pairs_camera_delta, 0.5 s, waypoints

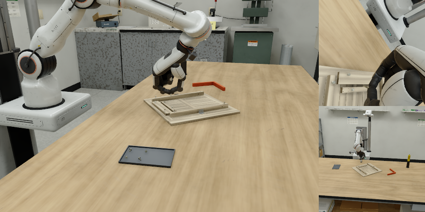R 49 -51 1088, 20 79 58, -97 6 25, 0, tips 25 58 154, 26 75 156, 10 63 93, -14 59 83, -31 58 76. Base. Camera 1167, -1 -94 -34

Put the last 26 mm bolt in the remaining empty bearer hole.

position x=+63 y=-41 z=+69 rotation rx=+12.8 ry=+16.9 rz=-1.0 grip=+1 thumb thumb_x=+0 thumb_y=+1 thumb_z=+0 index index_x=+0 index_y=-1 index_z=-1 middle middle_x=+0 middle_y=+0 middle_z=+0 ring ring_x=+0 ring_y=+0 ring_z=+0 little little_x=+0 little_y=+0 little_z=+0 | base forward=+0 left=+0 turn_left=+0.0
